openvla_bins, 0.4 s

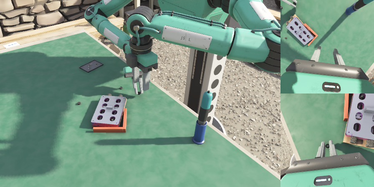R -7 -10 1247, 14 99 4, -97 15 -20, 15. L 2 -35 865, 0 80 60, 58 49 -65, 44. Base. Camera 1527, 0 -80 -59

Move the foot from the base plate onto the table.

128 131 130 128 129 129 22 128 128 128 128 128 128 102 128 128 128
